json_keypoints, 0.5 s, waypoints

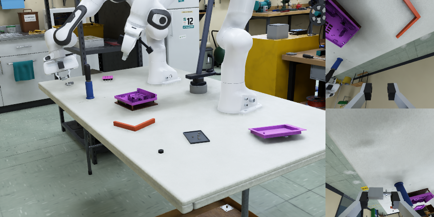R 637 -470 103, -8 34 -94, -97 18 15, 38. L 521 167 290, 32 -22 -92, 55 84 -1, 26. Camera 1185 1633 555, -48 -82 -31, -86 51 -4
{"right": {"points": [647.1, -510.7, 215.3, 665.7, -474.9, 98.6, 609.2, -464.8, 107.2]}, "left": {"points": [482.0, 193.8, 400.9, 533.6, 186.7, 290.3, 508.1, 147.9, 290.6]}}

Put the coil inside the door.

{"right": {"points": [674.8, -436.7, 250.8, 664.4, -393.3, 136.8, 621.4, -382.2, 155.1]}, "left": {"points": [480.0, 209.3, 359.3, 539.9, 149.4, 271.2, 499.8, 126.3, 271.8]}}
